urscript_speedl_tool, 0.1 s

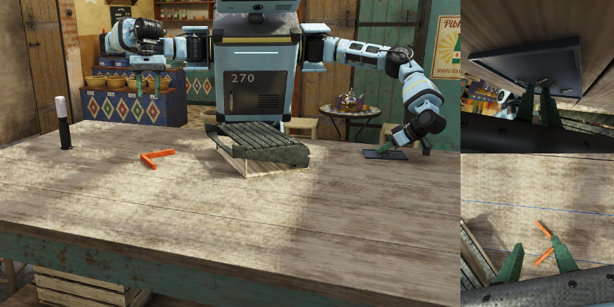R -272 243 1363, 0 97 -26, -100 0 1, 44. L 556 480 1466, -57 64 52, -68 0 -73, 12. Base. Camera 498, 0 32 95, 100 1 0

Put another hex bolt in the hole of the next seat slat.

speedl(in_tool([0.000, 0.000, 0.000, 0.00, 0.00, 0.00]), a=5) # right
rq_move(152) # right
speedl(in_tool([0.001, -0.008, -0.002, 0.00, 0.00, 0.00]), a=5) # left
rq_move(250) # left
set_base([0.000, 0.000, 0.00])
